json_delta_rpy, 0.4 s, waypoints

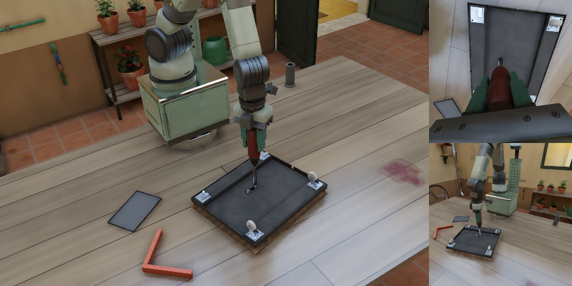R 401 26 186, 0 0 -100, 87 50 0, 35. Camera 1191 -469 869, -73 35 -58, 48 87 -9

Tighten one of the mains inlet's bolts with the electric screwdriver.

{"arm": {"position": {"x": 0.2, "y": -0.9, "z": -6.1}, "grip": 0.00}}
